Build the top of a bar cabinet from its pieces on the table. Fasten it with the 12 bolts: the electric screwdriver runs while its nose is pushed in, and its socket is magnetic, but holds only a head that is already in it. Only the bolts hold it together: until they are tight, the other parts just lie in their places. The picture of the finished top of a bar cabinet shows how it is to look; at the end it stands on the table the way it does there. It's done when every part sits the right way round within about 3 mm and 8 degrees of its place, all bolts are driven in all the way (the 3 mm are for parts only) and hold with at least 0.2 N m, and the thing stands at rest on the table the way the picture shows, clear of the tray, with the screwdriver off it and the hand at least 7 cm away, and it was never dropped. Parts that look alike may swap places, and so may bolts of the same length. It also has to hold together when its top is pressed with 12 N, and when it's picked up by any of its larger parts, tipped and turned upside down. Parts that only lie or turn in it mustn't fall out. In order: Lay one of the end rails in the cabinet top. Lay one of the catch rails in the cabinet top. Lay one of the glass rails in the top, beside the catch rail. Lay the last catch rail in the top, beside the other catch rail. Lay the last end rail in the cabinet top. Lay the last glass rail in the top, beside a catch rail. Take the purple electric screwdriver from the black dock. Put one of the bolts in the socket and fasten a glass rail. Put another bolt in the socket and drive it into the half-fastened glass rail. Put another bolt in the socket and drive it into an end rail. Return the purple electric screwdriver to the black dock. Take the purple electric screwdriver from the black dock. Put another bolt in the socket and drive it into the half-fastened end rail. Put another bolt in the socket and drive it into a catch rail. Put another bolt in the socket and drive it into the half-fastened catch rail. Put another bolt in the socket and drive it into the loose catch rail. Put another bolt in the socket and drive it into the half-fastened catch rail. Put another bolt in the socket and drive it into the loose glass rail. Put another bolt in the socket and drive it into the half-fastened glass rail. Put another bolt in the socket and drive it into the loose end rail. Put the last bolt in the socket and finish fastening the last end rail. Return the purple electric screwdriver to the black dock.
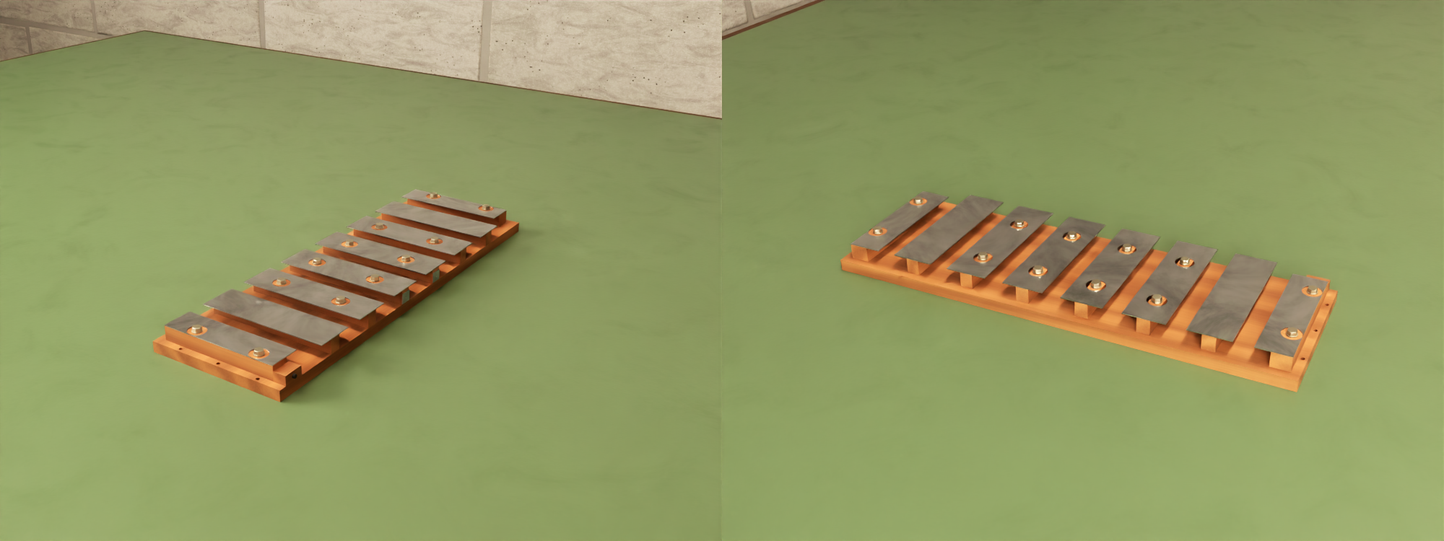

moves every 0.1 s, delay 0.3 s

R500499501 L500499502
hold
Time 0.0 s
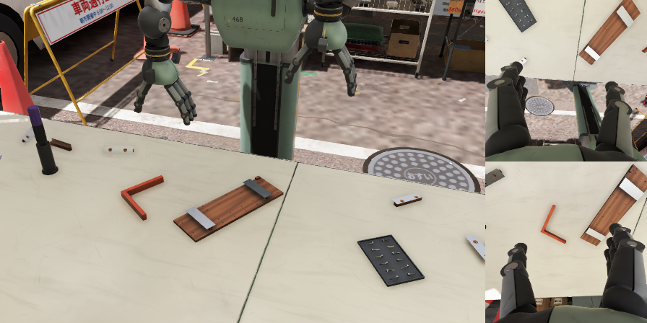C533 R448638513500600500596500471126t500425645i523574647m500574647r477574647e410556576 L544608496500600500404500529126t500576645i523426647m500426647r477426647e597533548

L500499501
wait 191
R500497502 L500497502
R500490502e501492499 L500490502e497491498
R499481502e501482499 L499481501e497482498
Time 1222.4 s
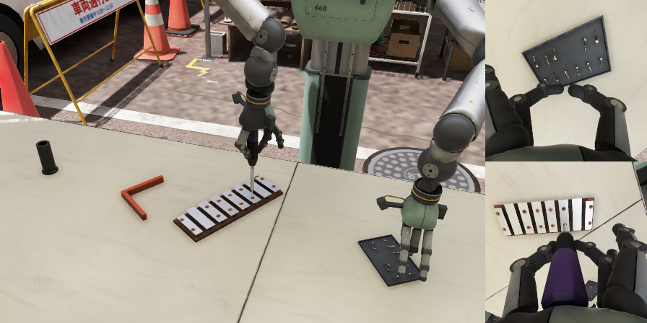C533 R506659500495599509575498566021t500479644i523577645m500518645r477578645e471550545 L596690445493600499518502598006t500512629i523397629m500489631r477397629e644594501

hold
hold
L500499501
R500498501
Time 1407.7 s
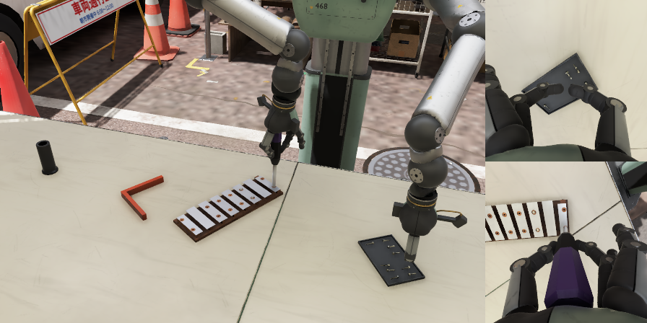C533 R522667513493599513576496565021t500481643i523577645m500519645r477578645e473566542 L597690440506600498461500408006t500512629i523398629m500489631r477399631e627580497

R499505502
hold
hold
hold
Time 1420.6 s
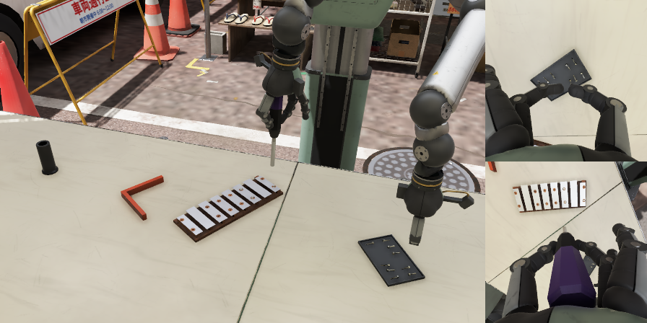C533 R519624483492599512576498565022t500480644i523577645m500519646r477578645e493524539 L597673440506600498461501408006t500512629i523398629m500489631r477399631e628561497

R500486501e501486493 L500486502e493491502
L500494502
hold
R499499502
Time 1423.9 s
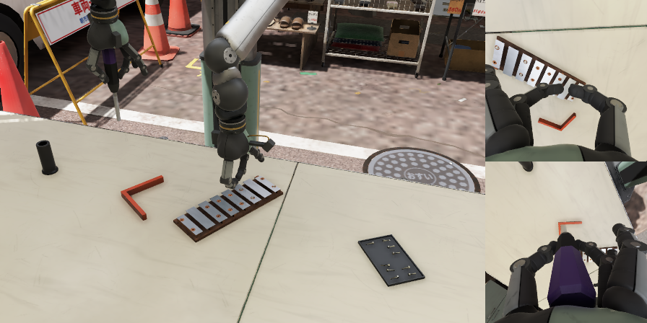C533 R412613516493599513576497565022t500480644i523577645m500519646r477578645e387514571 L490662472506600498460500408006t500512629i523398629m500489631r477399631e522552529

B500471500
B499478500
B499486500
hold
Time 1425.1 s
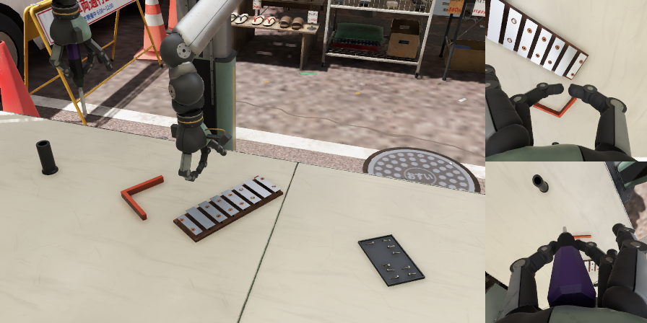C533 R393613522493599513576497565022t500480644i523577645m500519646r477578645e368514577 L471663478506600498460501408006t500512629i523398629m500489631r477399631e502552535

hold
hold
hold
hold
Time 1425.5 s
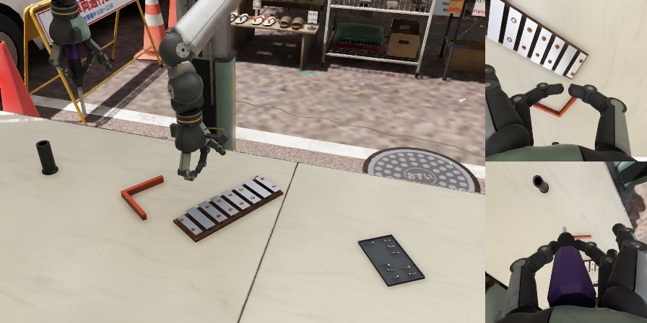C533 R393613522493599513576497565022t500480644i523577645m500519646r477578645e368514577 L471663478506600498460500408006t500512629i523398629m500489631r477399631e502552535

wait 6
R499499502
R496503503
R490508506
R483515509
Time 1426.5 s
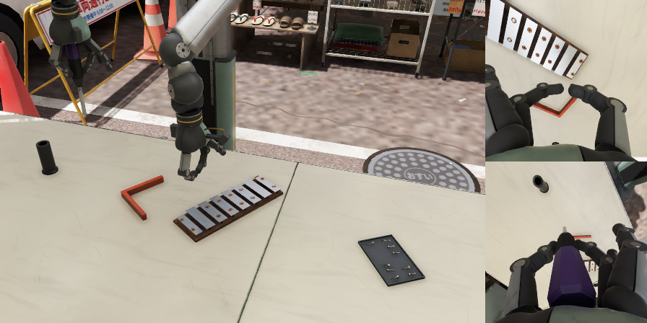C533 R393613522493599513576497565022t500480644i523577645m500519646r477578645e368514577 L471663478506600498460500408006t500512629i523398629m500489631r477399631e502552535

R478522511
R474527513
R471530513
R469529513
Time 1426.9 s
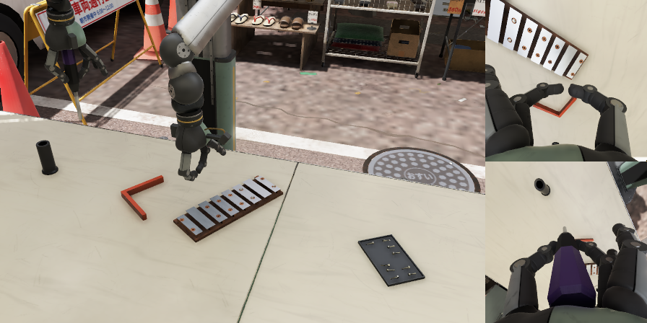C533 R386620524493599513576497565022t500480644i523577645m500519646r477578645e362518578 L471663478506600498460500408006t500512629i523398629m500489631r477399631e502552535

R469524512500499500500
R469518514e479518507
R469512513
R467508513
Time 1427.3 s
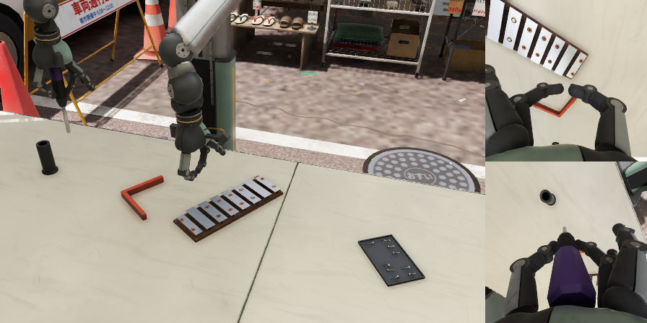C533 R373633529493599513575497566022t500480644i523577645m500519646r477578645e352524580 L471663478506600498460500408006t500512629i523398629m500489631r477399631e502552535

R468504512
R472501511e485506510
R477499510
R485499507500500501500
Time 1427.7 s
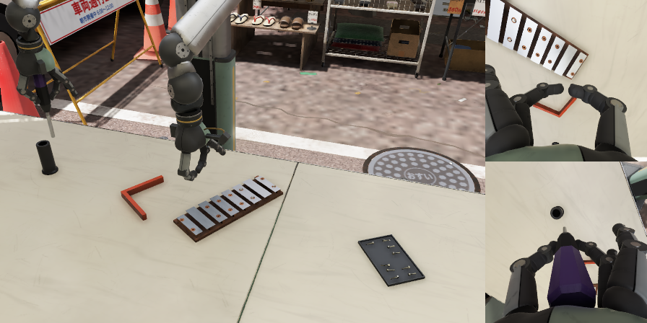C533 R359638534493599513575497566022t500480644i523577645m500519646r477578645e342528585 L471663478506600498460500408006t500512629i523398629m500489631r477399631e502552535

R491498505
R496498503
hold
hold
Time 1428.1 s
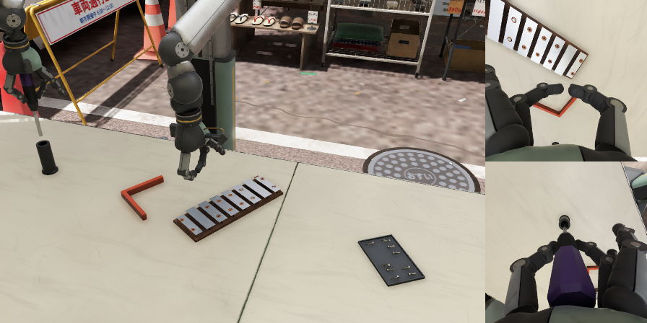C533 R351639537492599513575497566022t500480644i523577645m500519646r477578645e337529589 L471663478506600498460500408006t500512629i523398629m500489631r477399631e502552535

hold
hold
hold
hold
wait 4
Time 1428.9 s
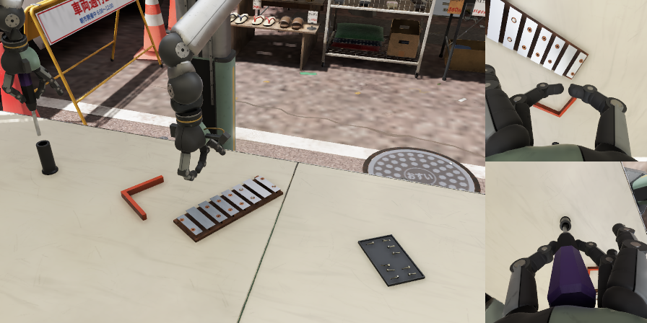C533 R350638537492599513575497566022t500480644i523577645m500519646r477578645e337529589 L471663478506600498460500408006t500512629i523398629m500489631r477399631e502552535

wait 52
R500499502
R500500502
R500501501
R501502500501500500500
R502503501
R502503501501500500500
R501503500
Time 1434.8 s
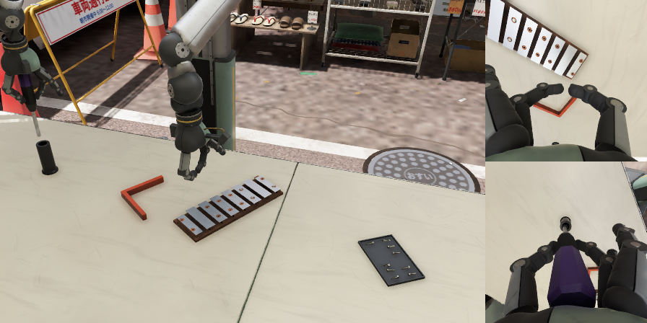C533 R350640537492599514575497566022t500480644i523577645m500519646r477578645e338529588 L471663478506600498460500408006t500512629i523398629m500489631r477399631e502552535

R501504500
R501504501501500500500
R500504501
R500504501
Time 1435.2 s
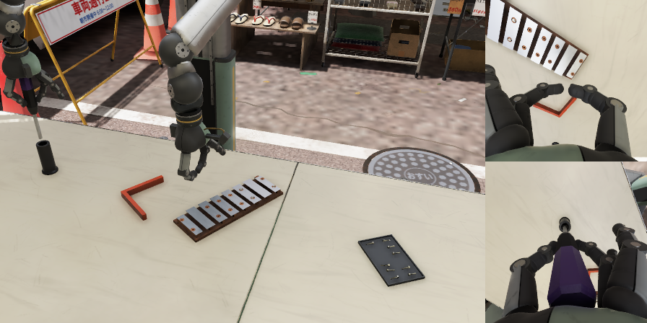C533 R351642536492599515575496566022t500480644i523577645m500519646r477578645e339531587 L471663478506600498460500408006t500512629i523398629m500489631r477399631e502552535

R501504501
R501504501
R500503501
R500503501
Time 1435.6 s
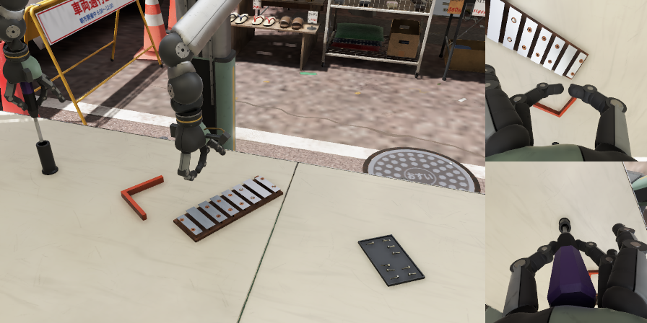C533 R351645536492598516575495566022t500480644i523577645m500519646r477578645e339533586 L471663478506600498460500408006t500512629i523398629m500489631r477399631e502552535

R501502501
R501501501
hold
hold
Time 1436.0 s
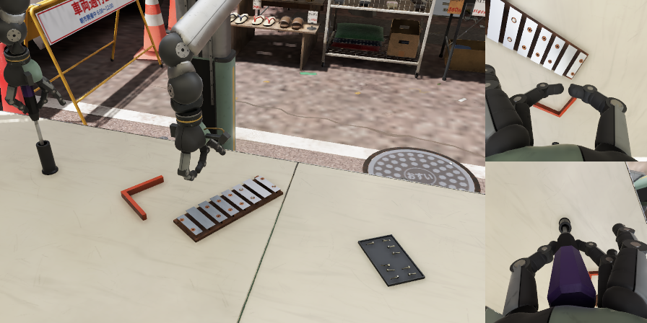C533 R351647536492598516575495566022t500480644i523577645m500519646r477578645e340534586 L471663478506600498460500408006t500512629i523398629m500489631r477399631e502552535

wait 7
R500499501
R500501501
R500505502
R500511502e502516497
R501516502
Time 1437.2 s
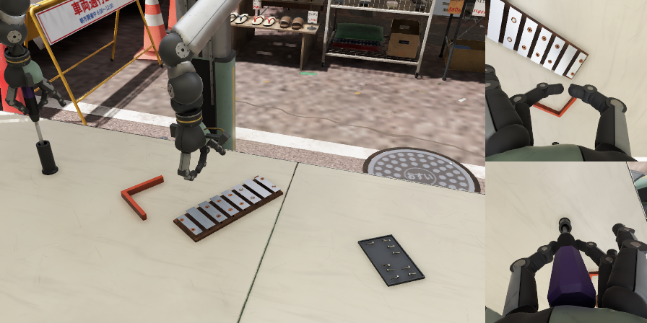C533 R350647536492598516575495566022t500480644i523577645m500519646r477578645e340535585 L471663478506600498460500408006t500512629i523398629m500489631r477399631e502552535

R501521503e504523495
R503523501
R501523503500500500500
R500520503
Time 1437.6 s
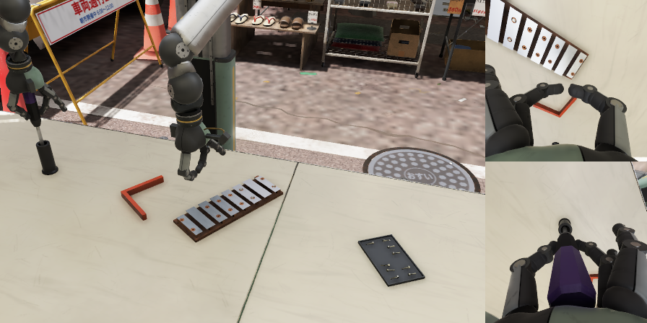C533 R350654536492598516575495566022t500480644i523577645m500519646r477578645e340542585 L471663478506600498460500408006t500512629i523398629m500489631r477399631e502552535

R500512501e503516498
R501507501
R501501501
hold
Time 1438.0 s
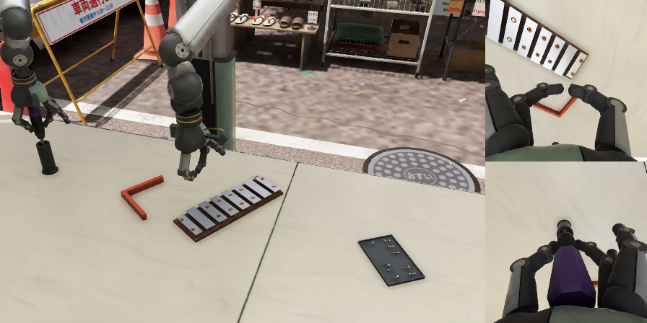C533 R351664537492598516575495566022t500480644i523577645m500519646r477578645e341550584 L471663478506600498460500408006t500512629i523398629m500489631r477399631e502552535

hold
hold
hold
hold
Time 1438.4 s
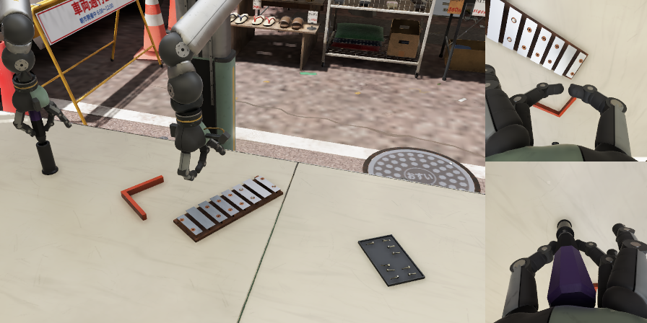C533 R351665536492598516575495566022t500480644i523577645m500519646r477578645e341551584 L471663478506600498460500408006t500512629i523398629m500489631r477399631e503552535

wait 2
R500499502
hold
R500500501
R500501501
R500503501
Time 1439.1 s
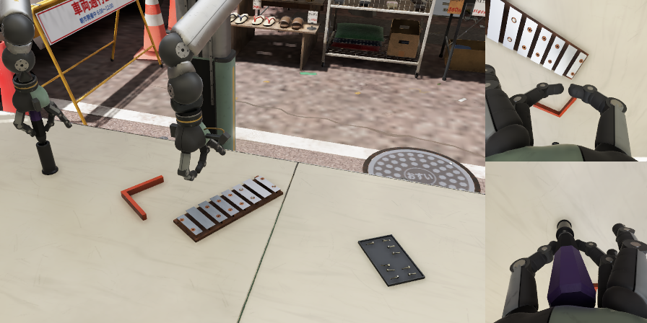C533 R351665536492598516575495566022t500480644i523577645m500519646r477578645e341551584 L471663478506600498460500408006t500512629i523398629m500489631r477399631e502552535

R500504502
R501504502
R500503502
R500503501
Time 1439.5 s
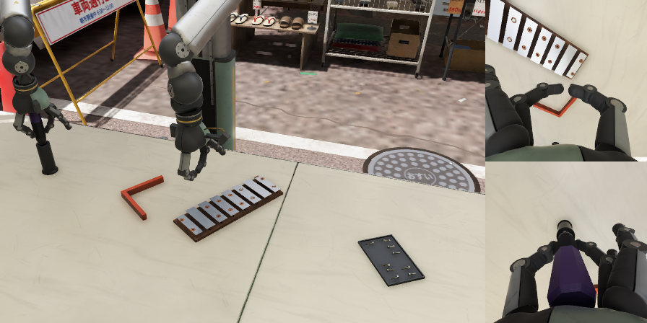C533 R351667536492598516575495566022t500480644i523577645m500519646r477578645e342552584 L471663478506600498460500408006t500512629i523398629m500489631r477399631e502552535

R500503501
R500502501
R500498502
hold
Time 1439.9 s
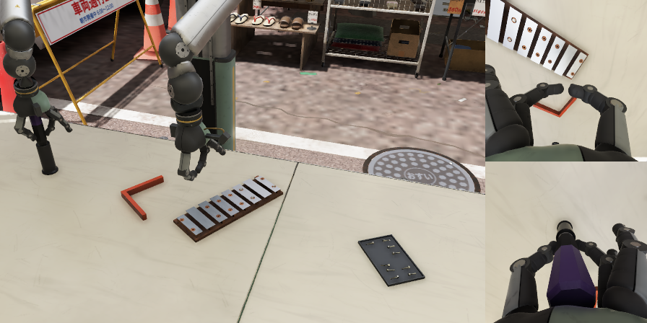C533 R350669536492598516575495566022t500480644i523577645m500519646r477578645e342553583 L471663478506600498460500408006t500512629i523398629m500489631r477399631e502552535

hold
hold
hold
hold
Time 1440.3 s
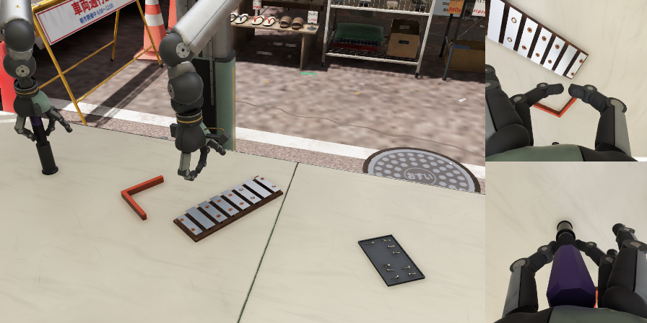C533 R350669536492598516575495566022t500480644i523577645m500519646r477578645e342553584 L471663478506600498460501408006t500512629i523398629m500489631r477399631e502553535

hold
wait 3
R500499501t500512496m500481493
Rt500501500m500499500
Rt500499500m500501500
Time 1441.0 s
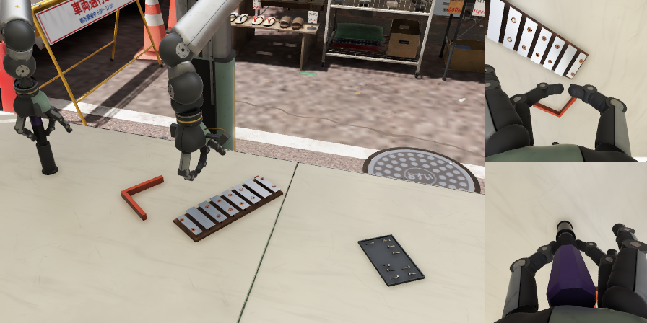C533 R350669536492598516575495566022t500480644i523577645m500519646r477578645e342553584 L471663478506600498460500408006t500512629i523398629m500489631r477399631e502552535

hold
Rt500499500
Rt500499500i500502499m500500499r500502499
Rt500495500i500503499m500504500r500503499
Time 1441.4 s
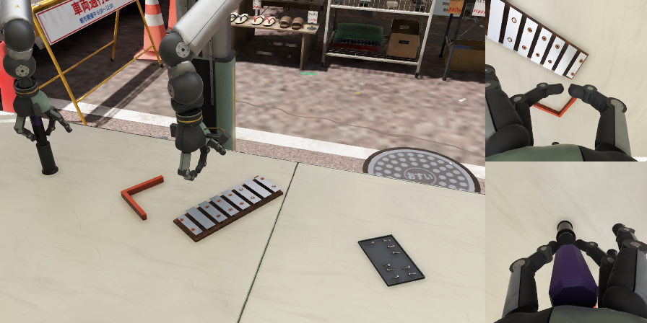C533 R350669536492598516575495566026t500479644i523577645m500522646r477578645e342553584 L471663478506600498460500408006t500512629i523398629m500489631r477399631e502552535

Rt500489500i500514493m500509500r500513493
Rt500486501i500517491m500512501r500514492
Rt500487501i500516490m500511501r500513492
Ri500511492m500507500r500511492
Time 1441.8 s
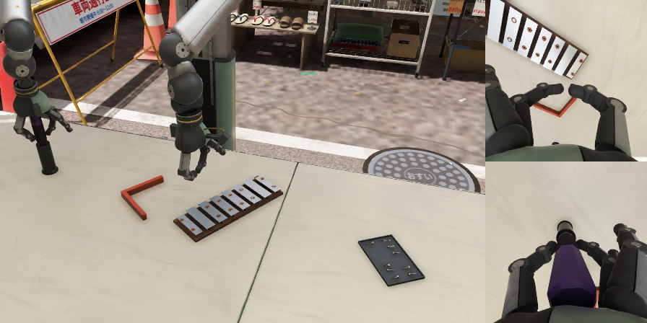C533 R350669536492598516575495566034t500474644i523582643m500526646r477583643e342553584 L471663478506600498460500408006t500512629i523398629m500489631r477399631e502553535

Rr500508493
hold
Ri500503497r500504497
R500497502
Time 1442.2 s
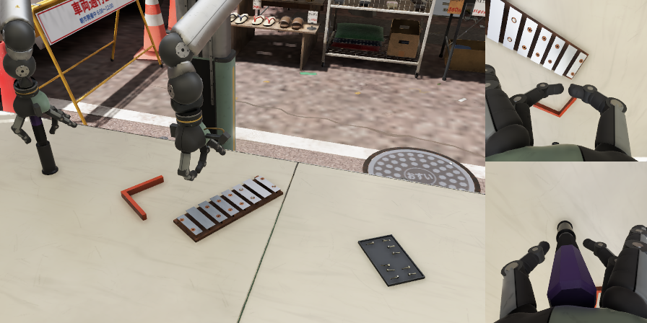C533 R350669536492598516575495566056t500462645i523599633m500536647r477597634e342553584 L471663478506600498460500408006t500512629i523398629m500489631r477399631e502552535

R500495501i500503497
R500490500r500504496
R501483500r500504496
R501477500
R502472499i500504496r500502498
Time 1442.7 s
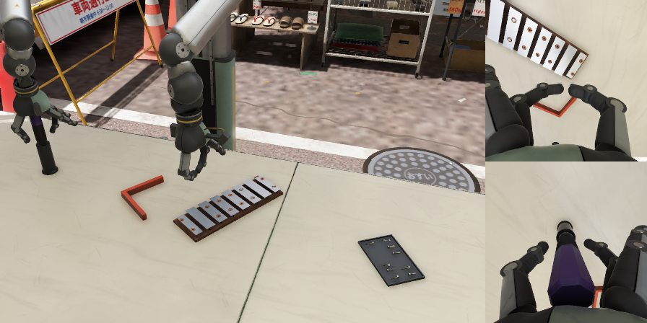C533 R350668536492598516575495566058t500462645i523599632m500537646r477599633e342553584 L471663478506600498460500408006t500512629i523398629m500489631r477399631e502552535

R503465498
R503458498
R502458499r500505496
R501464499
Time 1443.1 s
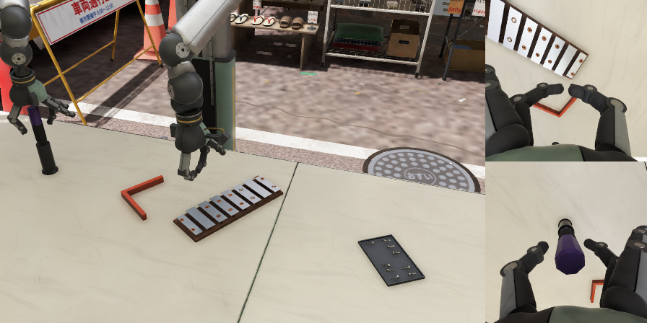C533 R351657535492598516575495566058t500462645i523600631m500537646r477598633e340545585 L471663478506600498460500408006t500512629i523398629m500489631r477399631e502552535

R500472499r500504496
R500481499r500503497
R500490500r500503497
hold
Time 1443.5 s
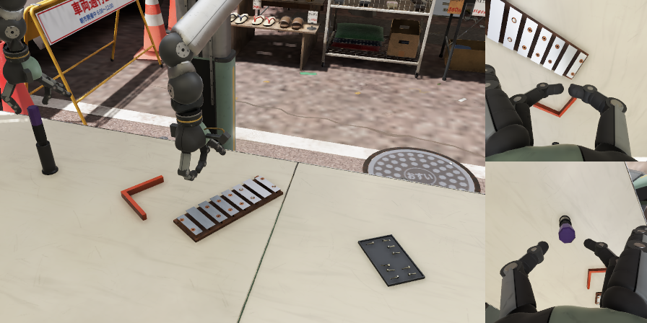C533 R351640534492598516575495566058t500462645i523600631m500537646r477600631e338536587 L471663478506600498460500408006t500512629i523398629m500489631r477399631e502552535

hold
hold
Rr500504496
hold
